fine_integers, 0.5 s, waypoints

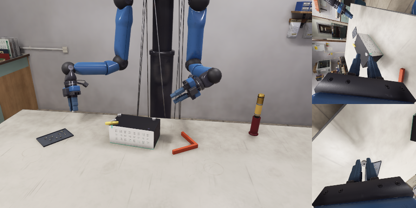R 407 -436 80, 37 18 -91, 42 84 33, 17. L 438 114 188, 24 -84 -49, -12 48 -87, 24. Base. Camera 1505 137 609, -91 -10 -39, -11 99 1
40713,-43564,8015,7013,27068,3878,1719,43810,11388,18756,-3420,25747,-14989,2359,0,0,0

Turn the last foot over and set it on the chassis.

42402,-31324,10871,11349,24621,9755,1225,44730,3995,19029,-44,22438,-21999,2359,-6,3,1
